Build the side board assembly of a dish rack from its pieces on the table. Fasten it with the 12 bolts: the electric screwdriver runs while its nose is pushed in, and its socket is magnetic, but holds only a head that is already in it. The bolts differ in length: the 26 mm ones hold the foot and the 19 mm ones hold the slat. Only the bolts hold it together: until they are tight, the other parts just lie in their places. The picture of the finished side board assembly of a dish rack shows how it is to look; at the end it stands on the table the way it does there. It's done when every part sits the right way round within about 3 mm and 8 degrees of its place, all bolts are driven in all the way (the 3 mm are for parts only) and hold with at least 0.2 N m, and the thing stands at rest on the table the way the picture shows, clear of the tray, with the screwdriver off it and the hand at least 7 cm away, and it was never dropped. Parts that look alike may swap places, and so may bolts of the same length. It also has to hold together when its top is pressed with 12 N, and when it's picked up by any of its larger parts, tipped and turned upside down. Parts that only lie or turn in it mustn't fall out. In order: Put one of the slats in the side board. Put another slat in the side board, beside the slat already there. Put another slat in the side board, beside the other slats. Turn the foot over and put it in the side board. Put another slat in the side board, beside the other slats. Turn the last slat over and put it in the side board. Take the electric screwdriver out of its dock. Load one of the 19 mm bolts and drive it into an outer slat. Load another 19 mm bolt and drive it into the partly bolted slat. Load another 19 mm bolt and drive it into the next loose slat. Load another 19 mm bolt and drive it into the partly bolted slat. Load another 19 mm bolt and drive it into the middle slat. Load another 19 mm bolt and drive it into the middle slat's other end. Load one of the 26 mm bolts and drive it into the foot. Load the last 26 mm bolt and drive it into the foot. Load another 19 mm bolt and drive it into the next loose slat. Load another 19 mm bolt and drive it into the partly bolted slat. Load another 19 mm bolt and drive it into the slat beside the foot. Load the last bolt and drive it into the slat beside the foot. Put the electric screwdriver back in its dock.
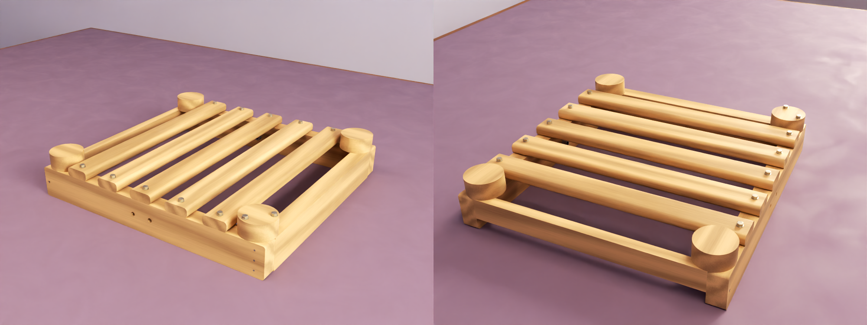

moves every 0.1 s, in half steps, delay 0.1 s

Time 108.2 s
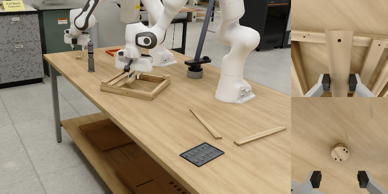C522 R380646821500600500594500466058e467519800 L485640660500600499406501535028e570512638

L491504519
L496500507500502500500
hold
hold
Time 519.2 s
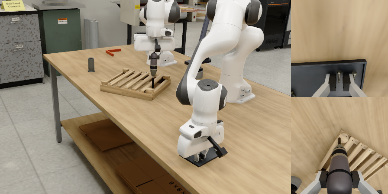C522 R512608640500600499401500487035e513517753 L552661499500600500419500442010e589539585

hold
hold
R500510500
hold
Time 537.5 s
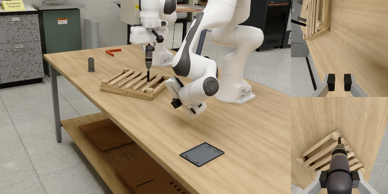C522 R505598637501600499414500449035e510517754 L537641577466561572553575461014e592515606

L540518411436558532500
L542518409438562526500
L540518411440566520500
L540516411443570517500
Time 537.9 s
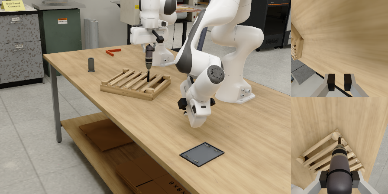C522 R506598636500600499414500448035e510517754 L545644561475581554516558420014e593514606

L542518412447572512500
L542518412448574508500
L541518413451576502500
L539518415454574498500
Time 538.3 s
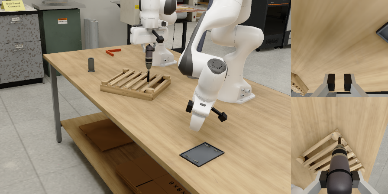C522 R506598636500600499414500448035e510517754 L554647542488595529464522410014e594515604

L533520428463564494500
L527520444470550492500
L516518466480532493500
L509512481490518496500
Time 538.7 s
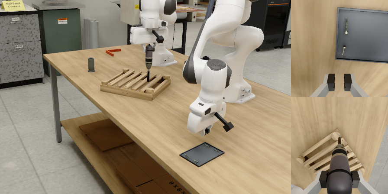C522 R505598636500600499414500448035e510517754 L562652525499600503423501436014e593519600

L502508491
L500504497498500499500
hold
hold
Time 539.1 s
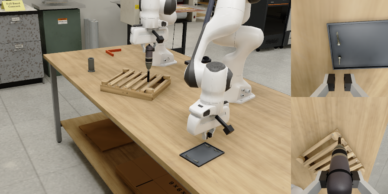C522 R505598636500600499414500448035e510517754 L562653523500600501420500440014e593520599

hold
hold
hold
hold
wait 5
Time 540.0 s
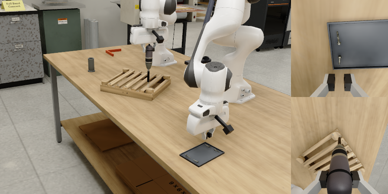C522 R505598636500600499414500448035e510517754 L562653524500600500420501439014e593520599

hold
hold
hold
hold
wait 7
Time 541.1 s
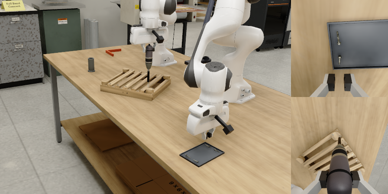C522 R505598636500600499414500448035e510517754 L562653524500600500420501439014e593520599

hold
hold
hold
hold
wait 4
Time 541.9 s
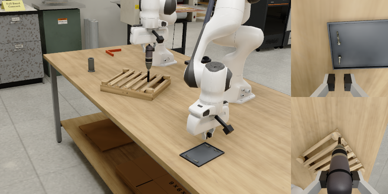C522 R505598636500600499414500448035e510517754 L562653524500600500420501439014e593520599

hold
hold
hold
hold
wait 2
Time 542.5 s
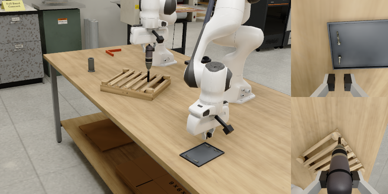C522 R505598636500600499414500448035e510517754 L562653524500600500420501439014e593520599

hold
hold
hold
hold
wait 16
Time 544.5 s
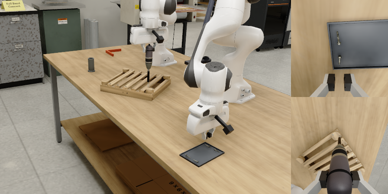C522 R505598636500600499414500448035e510517754 L562653524500600500420501439014e593520599

hold
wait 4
R500500500 L501504498501500498500
R499504502 L504512495505502494500
R497508503 L507522492506502490500
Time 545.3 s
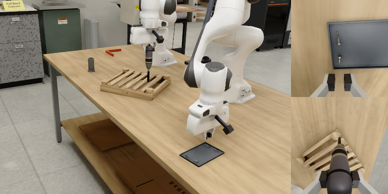C522 R505598636500600499414500448035e510517754 L562653523501600501420501439014e593520599

R498512506 L505528494508502488500
R499512504 L502526494507500492500
R499508502 L501520496503500497500
R500504500 L501512498
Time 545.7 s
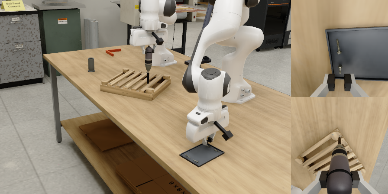C522 R505600637500600499414500448035e510517754 L563658522508600506420510441014e590525596

R500502500 L500506500
hold
R500500500 L502504501
R500500500
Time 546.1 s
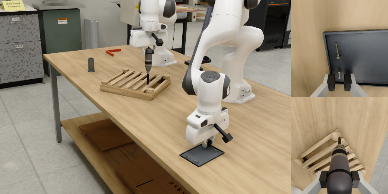C522 R505601637500600499414500448035e510517753 L563660522508600506420510441014e589526595

L500504500
R500500500500506500500
R500502500500522500500
R502502501500534500500
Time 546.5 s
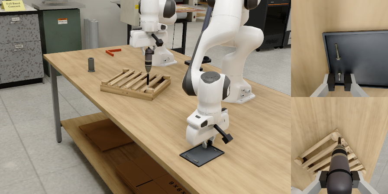C522 R505602637500600499414500450035e510517753 L563661522508600506420510441014e589526594

R502502501500536500500
R501500498500536500500
R501500498500536500500
R500500500500530500500
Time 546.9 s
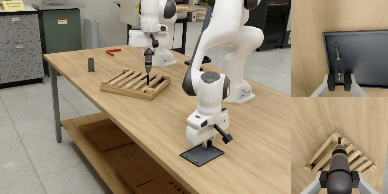C522 R505603637500600499403500477035e511517753 L563661522508600506420510441014e589526594

hold
R500498500500504500500
hold
hold
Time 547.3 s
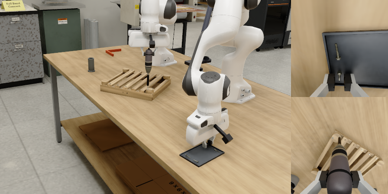C522 R505603637500600499401500487035e511517753 L563661522508600506420510441014e589526594

hold
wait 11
L500502500
hold
hold
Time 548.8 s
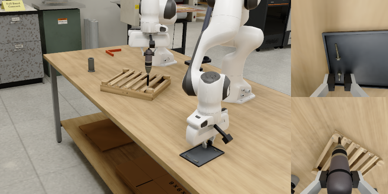C522 R505603637500600499401500487035e511517753 L563661522508600506420510441014e589526594

hold
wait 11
L500500500501500498493
hold
L500500500500500500500
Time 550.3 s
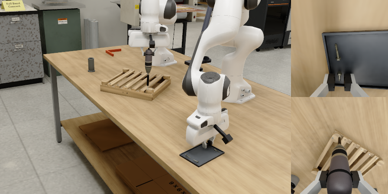C522 R505603637500600499401500487035e511517753 L563661522508599506420510441014e589526594

L502500501
hold
hold
hold
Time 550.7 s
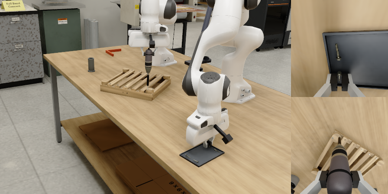C522 R505603637500600499401500487035e511517753 L564661522508599506420510441006e589526594

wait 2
L498500499
L497500497
L494500498
L494500498
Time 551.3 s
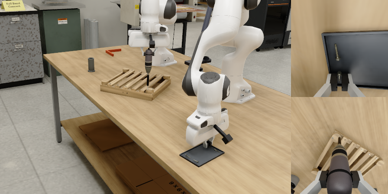C522 R505603637500600499401500487035e511517753 L563661522508599506420510441006e589526594

L495500496
L497500495
L497500497
L498500499500500500507
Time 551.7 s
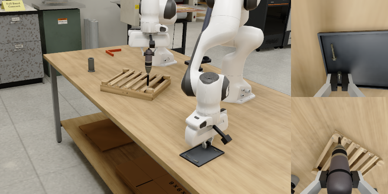C522 R505603637500600499401500487035e511517753 L562661521508599506420510441006e589527594

hold
L500500500
hold
hold
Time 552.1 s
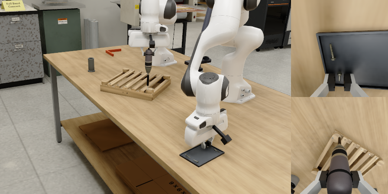C522 R505603637500600499401500487035e511517753 L562661521508599506420510441013e589527594

hold
hold
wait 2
L499500502496500505500
L496498505493500508500
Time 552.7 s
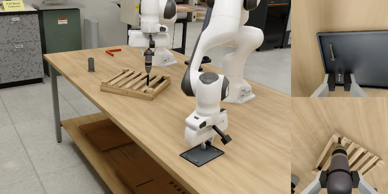C522 R505603637500600499401500487035e511517753 L562661521508599506420510441013e589527594

L496500507494500510500
L495500506494500510500
L500502503495500506500
L499502502497500503500
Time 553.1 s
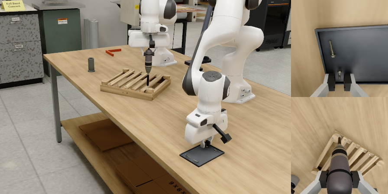C522 R505603637500600499401500487035e511517753 L561661522502600502420502440013e591526594

hold
L500502500
hold
hold
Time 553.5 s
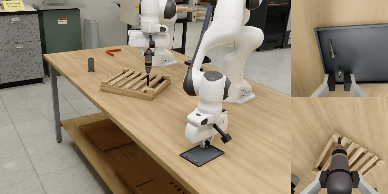C522 R505603637500600499401500487035e511517753 L561661522500600500420500440013e591526594

hold
hold
hold
hold
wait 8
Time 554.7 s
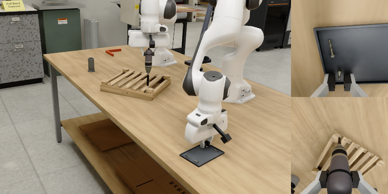C522 R505603637500600499401500487035e511517753 L561661522500600500420501440013e591526594

hold
hold
L500502500
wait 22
R500502500
R500506500
R500512500
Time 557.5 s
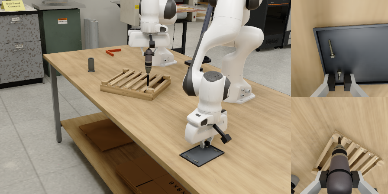C522 R505603637500600499401500487035e511517753 L561661522500600500420501440013e591526594

R500514500
R502512501
R502510501
R500508500
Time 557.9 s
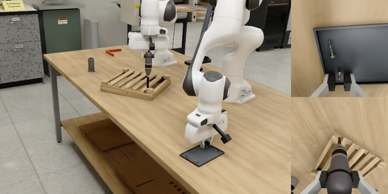C522 R505606637500600499401500487035e511518752 L561661522500600500420501440013e591526594

R500510500
R500512500
R500514500
hold
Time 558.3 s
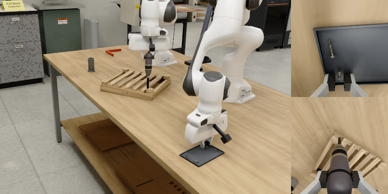C522 R505607637500600499401500487035e511518752 L561661522500600500420501440013e591526594

hold
hold
hold
hold
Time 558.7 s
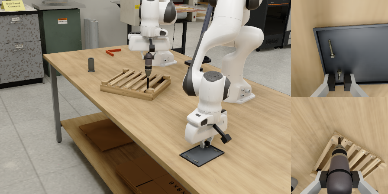C522 R505608637500600499401500487035e511519751 L561661522500600500420501440013e591526594

R502510501
hold
hold
R500510500
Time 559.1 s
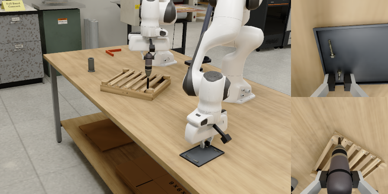C522 R505608637500600499401500487035e511519751 L561661522500600500420501440013e591526594

hold
hold
R499510502
hold
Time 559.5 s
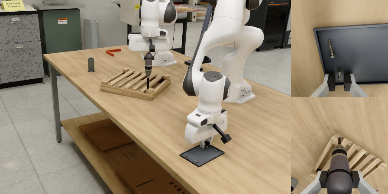C522 R505608637500600499401500487035e511519751 L561661522500600500420501440013e591526594

hold
hold
R502510501
hold
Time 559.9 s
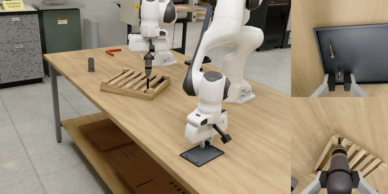C522 R505608637500600499401500487035e511519751 L561661522500600500420501440013e591526594

hold
R499510502
hold
R500512500
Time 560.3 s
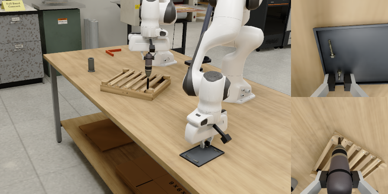C522 R505608637500600499401500487035e511519751 L561661522500600500420501440013e591526594

hold
hold
hold
hold
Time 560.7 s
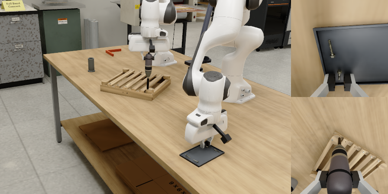C522 R505608637500600499401500487035e511519751 L561661522500600500420501440013e591526594

hold
hold
hold
hold
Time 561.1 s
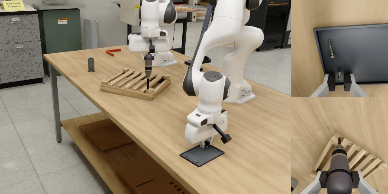C522 R505608637500600499401500487035e511519751 L561661522500600500420501440013e591526594

hold
hold
hold
L500500500500500500493
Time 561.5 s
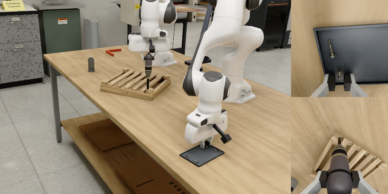C522 R505608637500600499401500487035e511519751 L561661522500600500420501440013e591526594

hold
hold
hold
L500500500500500500495
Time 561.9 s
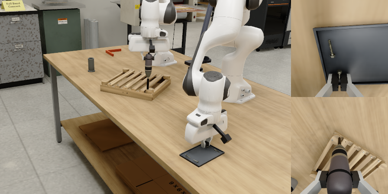C522 R505608637500600499401500487035e511519751 L561661522500600500420501440003e591526594

hold
hold
hold
L500498500
